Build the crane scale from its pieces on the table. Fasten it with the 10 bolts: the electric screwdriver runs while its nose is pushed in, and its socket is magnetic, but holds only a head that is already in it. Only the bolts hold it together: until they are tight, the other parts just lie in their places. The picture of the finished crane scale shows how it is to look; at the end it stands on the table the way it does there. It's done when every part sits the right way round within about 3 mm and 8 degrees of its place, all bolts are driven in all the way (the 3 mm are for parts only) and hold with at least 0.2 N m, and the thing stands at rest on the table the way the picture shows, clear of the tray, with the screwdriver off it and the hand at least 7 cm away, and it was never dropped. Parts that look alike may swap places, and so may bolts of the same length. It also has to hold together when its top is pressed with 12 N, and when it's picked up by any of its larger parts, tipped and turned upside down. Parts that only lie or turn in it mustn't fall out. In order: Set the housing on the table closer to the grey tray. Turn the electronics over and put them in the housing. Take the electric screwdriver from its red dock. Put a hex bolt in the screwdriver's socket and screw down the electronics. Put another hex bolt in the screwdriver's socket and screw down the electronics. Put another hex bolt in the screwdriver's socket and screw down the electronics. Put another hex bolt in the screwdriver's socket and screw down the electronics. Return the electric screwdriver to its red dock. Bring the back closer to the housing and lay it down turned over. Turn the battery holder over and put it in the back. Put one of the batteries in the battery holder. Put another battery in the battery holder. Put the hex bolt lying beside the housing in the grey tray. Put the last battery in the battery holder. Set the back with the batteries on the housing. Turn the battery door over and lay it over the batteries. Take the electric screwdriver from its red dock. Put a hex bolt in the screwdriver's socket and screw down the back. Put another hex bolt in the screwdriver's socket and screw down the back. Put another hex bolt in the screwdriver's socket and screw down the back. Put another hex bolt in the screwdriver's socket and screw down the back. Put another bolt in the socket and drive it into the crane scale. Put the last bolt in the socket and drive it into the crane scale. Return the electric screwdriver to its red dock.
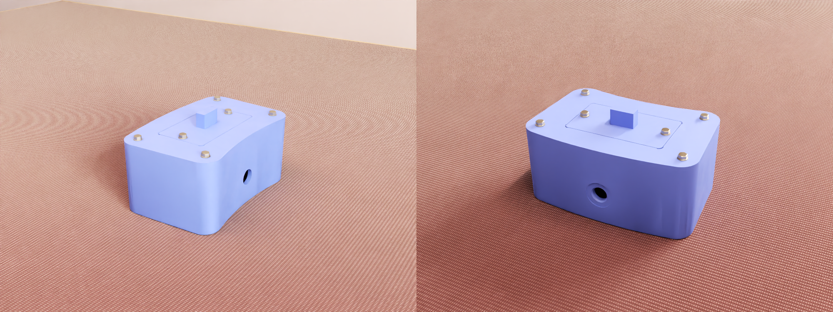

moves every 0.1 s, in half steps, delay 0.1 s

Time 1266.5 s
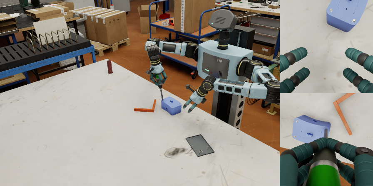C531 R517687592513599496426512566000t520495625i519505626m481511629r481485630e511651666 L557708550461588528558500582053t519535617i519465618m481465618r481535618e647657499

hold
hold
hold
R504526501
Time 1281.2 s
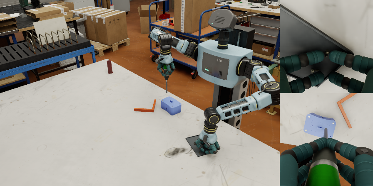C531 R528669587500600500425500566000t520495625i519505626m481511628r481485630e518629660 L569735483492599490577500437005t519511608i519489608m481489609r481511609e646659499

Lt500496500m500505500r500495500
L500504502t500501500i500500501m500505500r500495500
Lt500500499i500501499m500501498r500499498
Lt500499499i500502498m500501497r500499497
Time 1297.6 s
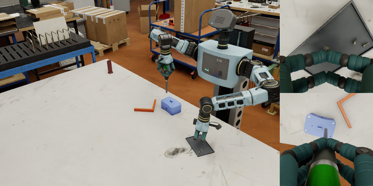C531 R528669587500600500425500566000t520495625i519505626m481511628r481485630e517629660 L564727498490600499459495409000t519505608i519495608m481495609r481505608e643656499

L501494516489604502500
L499494516489604504500
L499494516489604504500e504496499
L499494514487604504500
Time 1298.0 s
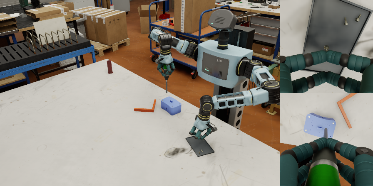C531 R528669587500600500425500566000t520495625i519505626m481511628r481485630e517629660 L563726500488599499416490447000t519505608i519495608m481495609r481505608e645657499

L499494514487604504500
L499494514485604503500
L499494516485604503500
L499494516485604503500
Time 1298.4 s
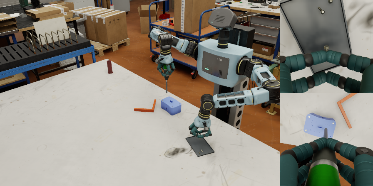C531 R528669587500600500425500566000t520495625i519505626m481511628r481485630e517628660 L563725503486599499401486510000t519505608i519495608m481495609r481505608e646656499

L499494516485604503500
L499496516483604503500
L499496514483604503500e502496500
L499494516481604502500
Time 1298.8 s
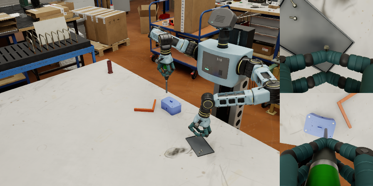C531 R528669587500600500425500566000t520495625i519505626m481511628r481485630e517628660 L562725505484599499423488563000t519505608i519495608m481495609r481505608e647657499

L499494514481602502500
L499492514481600504500
L499492516484590507500
L497490524489572512500
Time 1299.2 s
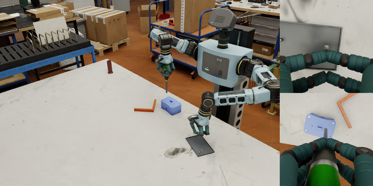C531 R527669587500600500425500566000t520495625i519505626m481511628r481485630e517628660 L562724507483598499463495593000t519505608i519495608m481495609r481505608e647656499

L496488532497552518500
L495486538504538523500
L494486542507530528500
L494486544509528528500
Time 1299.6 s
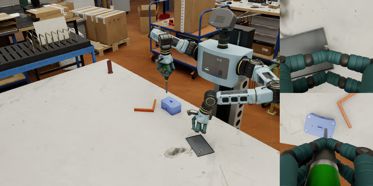C531 R528669587500600500425500566000t520495625i519505626m481511628r481485630e517628660 L561722512473596503500497600000t519505608i519495608m481495609r481505608e651657499

L494486544511528529500
L493486546511528529500
L491486545510526531500
L491486547510526531500
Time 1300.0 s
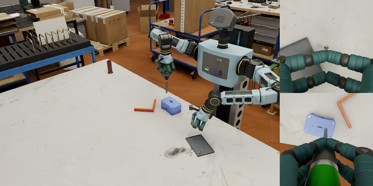C531 R528669587500600500425500566000t520495625i519505626m481511628r481485630e517628660 L559720519461591512515493599000t519505608i519495608m481495609r481505608e656659499

L491486547510526531500
L493484546511528529500
L492484543511528529500
L492484543511528529500
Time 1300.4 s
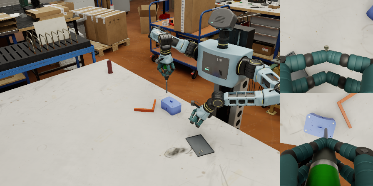C531 R528669587500600500425500566000t520495625i519505626m481511628r481485630e517628660 L557717527448582525532492594000t519505608i519495608m481495609r481505608e661661499

L491484545510526531500
L491484547510526531500e506510501
R505496495498500498500 L491484547510528531500
R510494478497500495500 L491486545509528528500
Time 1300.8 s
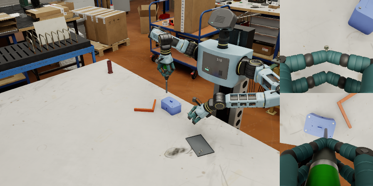C531 R528669587500600500425500566000t520495625i519505626m481511628r481485630e517628660 L556715534441572536546492589000t519505608i519496608m481495609r481505608e663663500

R516492458493500493500 L492486543508528530500
R521494445492500490500 L488488542510526531500
R524494439488500488500e502496458 L481490543512522531500
R524494437488500488500 L470492547517514528500
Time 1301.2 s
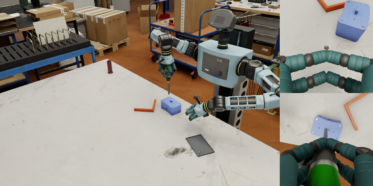C531 R530668580504600497425505566000t520495625i519505626m481511628r481485630e518629656 L554713542437559551561497579000t519505608i519496608m481495609r481505608e663666500

R524492437486500487500 L462494550519508526500
R524494437486502487500 L458498549519502526500
R522494439486502487500 L456500547519500526500t500495497
R521492443488500488500 L457500545520500524500
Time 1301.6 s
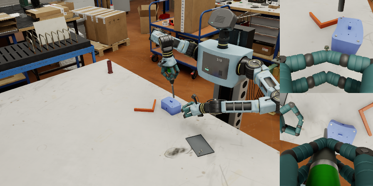C531 R534667569512599491426515565000t520495625i519505626m481511628r481485630e518629649 L548712549432544559565499576000t519504608i519496608m481495609r481505608e659672500

R517492454490500490500 L465500536517500520500
R512492472 L477500524
L491500513505498507500t500497498i500505496m500506496r500494496
Lt500499499i500502498m500504498r500496498
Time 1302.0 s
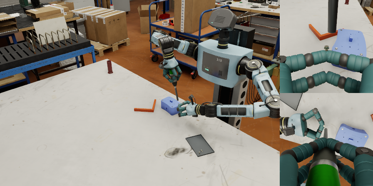C531 R536667562516598487427521564000t520495625i519505626m481511628r481485630e519630643 L542712554429532562566499575000t519504608i519496608m481495609r481505608e655680502

hold
hold
Li500503498
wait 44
L501494504
L502486509500502500500
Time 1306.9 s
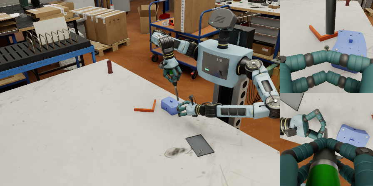C531 R536666562517598486427522564000t520495625i519505626m481511628r481485630e519630643 L542712555428531562565499576000t519504608i519496608m481494609r481506609e655681502

L502478511
L502478509
L501482506
L499488504
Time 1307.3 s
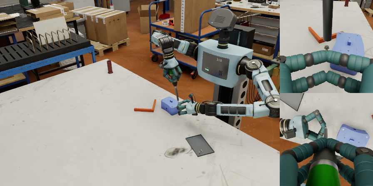C531 R536666562517598486427522564000t520495625i519505626m481511628r481485630e519630643 L542709556428531563566499575000t519504608i519496608m481494609r481506609e654680502

hold
hold
L502498502
hold
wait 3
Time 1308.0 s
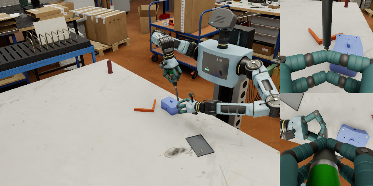C531 R536667562517598486427522564000t520495625i519505626m481511628r481485630e519630643 L542708556428531563566499575000t519504608i519496608m481494609r481506609e654679501

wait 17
R502498502
hold
R502500500
R502502500
R502504500
R502504500
R504504501
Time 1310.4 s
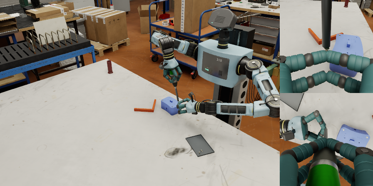C531 R536667562517598486427522564000t520495625i519505626m481511628r481485630e519630643 L542708556428531563566499575000t519504608i519496608m481494609r481506609e654679501

Lt500498499
hold
hold
Lm500505496r500495496
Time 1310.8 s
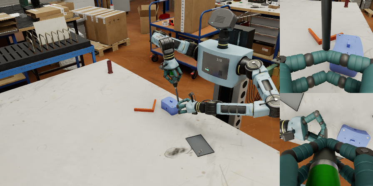C531 R537668561517598486427522564000t520495625i519505626m481511628r481485630e519630643 L542708556428531563566499575000t519505608i519495609m481494609r481506609e654679501

Lt500497498i500504497m500506496r500494496
Li500505496m500506495
Lt500496497m500507495r500493495
Li500506495
Lm500508494r500492494
Lt500495496i500507494
Lm500509493r500491493
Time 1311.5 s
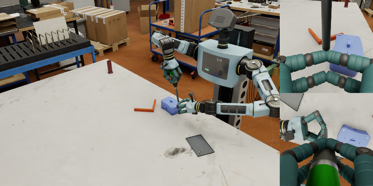C531 R537668561517598486427522564000t520495625i519505626m481511628r481485630e519630643 L542708556428531563566499575000t519505608i519495608m481495609r481505609e654679501

Li500508494
Lr500490493
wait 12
R500500502
R500500502498482502500
R500500502493458507500
R502498502488436510500
R504498503486426511500e497508493
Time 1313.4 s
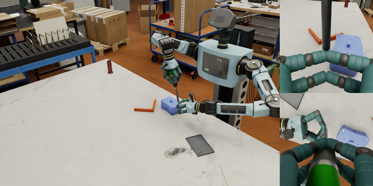C531 R536668561517598486424522561000t520495625i519505626m481511628r481485630e518631642 L542708556428531563566499575000t519505608i519496609m481495609r481505609e654679501

R504498503486420511500
R503498505486420511500
R501498504486420511500 Lt500494496
R499500504486420511500
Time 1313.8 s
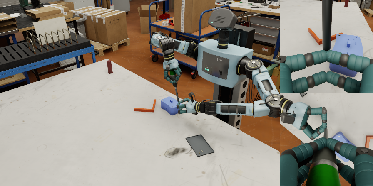C531 R536668562517597485404519518000t520495625i519506626m481511628r481485630e518632642 L542708556428531563566499575000t519505608i519496609m481495609r481505609e654679501

R500500502488420512500
R498500502488422512500
R500500500495456507500 Li500508493
R500498500502504500500e505494497
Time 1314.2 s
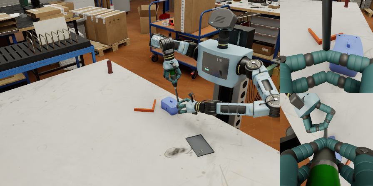C531 R535668562517597485403513479000t520495625i519505626m481511628r481485630e517635641 L542708556428531563566499575000t519504609i519495609m481495609r481505609e654679501

R502496502509546494500
R504496503512568490500
R503496505514578489500
R501498504514580489500
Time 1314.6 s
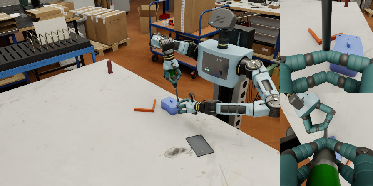C531 R535669562517597485402515485000t520495625i519505626m481510628r481485630e517634641 L542708556428531563566499575000t519504609i519495609m481495609r481505609e654679501

R501498506514580489500
R501496506514580489500 Lt500495495i500507494r500492493
R501496504514580489500e505484505 Li500508494r500491493
R501496504514580489500 Li500508493
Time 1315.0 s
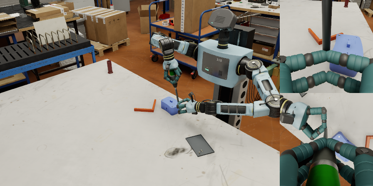C531 R536669562517597485407521530000t520495625i519505626m481510628r481485630e518632642 L542708556428531563566499575000t519504609i519495609m481495609r481505609e654679501

R502496502512562492500
R502496502507538495500
hold
hold
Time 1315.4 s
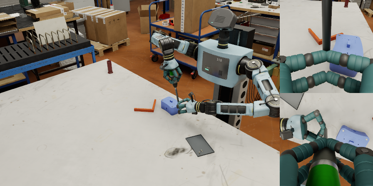C531 R536668562517598486425522563000t520495625i519505626m481510628r481485630e518630643 L542708556428531563566499575000t519504608i519495609m481495609r481505609e654679501

hold
hold
hold
hold
hold
hold
hold
hold
hold
hold
hold
hold
hold
hold
hold
hold
hold
hold
Li500508494
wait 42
Lt500496497i500506496m500507495r500493495
Lt500499499i500502498m500503498r500498498
Lt500501500i500499500m500499500r500501500
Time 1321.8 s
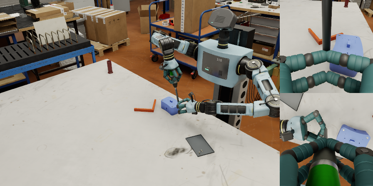C531 R536668562517598486427522564000t520495625i519505626m481510628r481485630e519630643 L542708556428531563566499575000t519504608i519495609m481495609r481505609e654679501

Lt500503500i500497500m500497500r500503500
Lt500505500i500494500m500495500r500505500
Lt500506500i500494500m500495499r500505499
hold
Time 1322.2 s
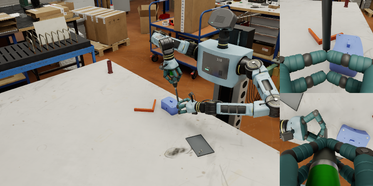C531 R536668562517598486427522564000t520495625i519506626m481510628r481485630e519630643 L542708556428531563566499575000t519507609i519493609m481492610r481508610e654679501

hold
Lm500499500r500501500
hold
R501496504
R500490508
R499486518502500502500 L501498504t500506500i500494500m500494500r500506500
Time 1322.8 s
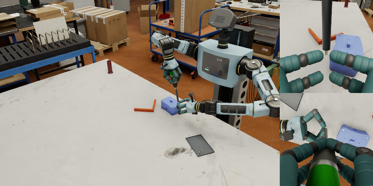C531 R536668562517598486427522564000t520495625i519506626m481510628r481485630e519630643 L542708556428531563566499575007t519512609i519488609m481488609r481512609e654679501

R496494540503500505500 L498496520500506500500t500516503i500484503m500484503r500515503
R495508566507500507500 L495494538500512500500t500522509i500477509m500478509r500522509
R492522592510500512500 L489490555498520500500m500482508
R489530608511500514500e488504583 L487488565498522500500
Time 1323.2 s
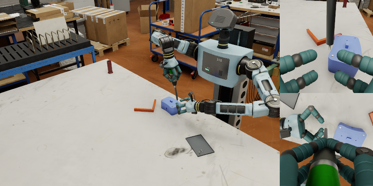C531 R536667565515598487426520564000t520495625i519506626m481510628r481485630e518630647 L542708557429531564567499574026t519522611i519480611m481479611r481520611e653679501

R490534614513500515500 L488490571498522500500
R492534617513500515500 L492496574500518500500
R494534615513500515500 L491502576t500501500
R493534609513500515500 L491506576
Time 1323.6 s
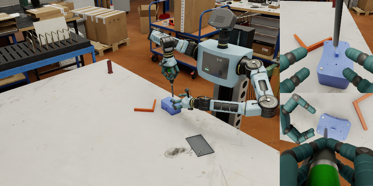C531 R534673584507600493425509566000t520495625i519506626m481510628r481485630e516631661 L540706569438531572576499565053t519535618i519465618m481465618r481534618e645680502

R494540584 L490508571
R495540556507500507500 L492508562500502502500
R499530528 L494506542
R502516513
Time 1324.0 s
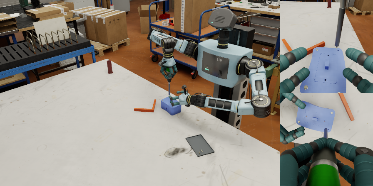C531 R533680599500600498425501566000t520495625i519506626m481510628r481485630e516635672 L538708580440531574577499563054t519535618i519465618m481465618r481535618e638680503

R503504505502500500500 L500500508500500500500
L504498503
hold
R502498500
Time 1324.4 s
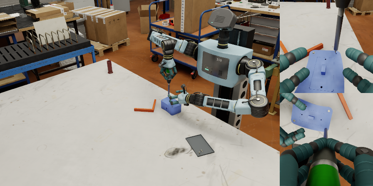C531 R533682600499600499425500566000t520495625i519506626m481510628r481485630e515636674 L537708583440531574578500563054t519535618i519465618m481465618r481535618e636680504

hold
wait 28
R504500503
R506504503
R506506503
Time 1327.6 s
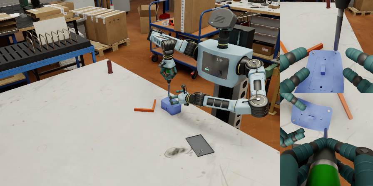C531 R533682600499600499425500566000t520495625i519506626m481510628r481485630e515636673 L538708583440531574577499563054t519535618i519465618m481465618r481535618e636680504

R504506501
R502504500
R502498500
hold
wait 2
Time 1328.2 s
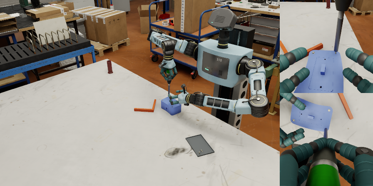C531 R533683600499600500425500566000t520495625i519506626m481510628r481485630e515636674 L538708583440531574577499563054t519535618i519465618m481465618r481535618e636680504

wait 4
R502498498
hold
R504498499
R504498501
R504498503
R503498505
